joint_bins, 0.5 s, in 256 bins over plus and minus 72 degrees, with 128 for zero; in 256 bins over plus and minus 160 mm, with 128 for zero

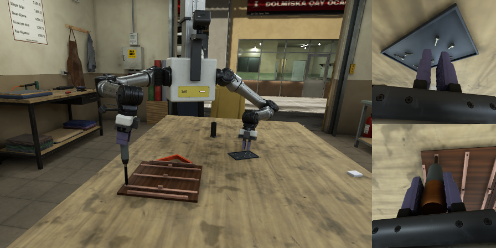R joints 80 51 -81 76 75 -97 -50, 596 -435 969, -6 -19 -98, -96 28 0, 30. L joints 23 55 -51 126 47 -76 16, 380 233 802, 21 -18 -96, 67 74 1, 12. Torso joints 327. Base. Camera 1402 -413 1235, -93 26 -25, 26 96 2

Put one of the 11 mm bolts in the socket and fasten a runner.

127 128 128 128 128 129 128 0 128 128 128 128 128 128 128 33 128 128 128 128
